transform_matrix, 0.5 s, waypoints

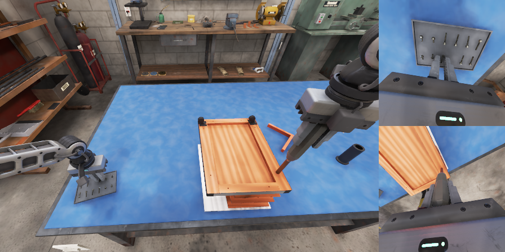R 344 -275 1091, 1 1 -100, -22 -98 -1, 29. L 407 368 775, 0 0 -100, -20 98 0, 12. Base. Head 0 45. Camera 120 0 1363, 71 0 -71, 0 -100 0
right matrix: 0.976 -0.217 0.009 0.344 -0.217 -0.976 0.007 -0.275 0.007 -0.009 -1.000 1.091; gripper: 0.029
left matrix: -0.980 -0.197 -0.003 0.407 -0.197 0.980 0.000 0.368 0.003 0.000 -1.000 0.775; gripper: 0.012
base: 0.000 0.000 0.000
head: -0.001 0.785

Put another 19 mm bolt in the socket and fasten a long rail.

right matrix: 0.976 -0.218 0.006 0.345 -0.218 -0.976 0.004 -0.276 0.005 -0.006 -1.000 1.089; gripper: 0.000
left matrix: -0.982 -0.191 -0.005 0.408 -0.191 0.982 -0.005 0.368 0.005 -0.004 -1.000 0.776; gripper: 0.000
head: -0.003 0.785
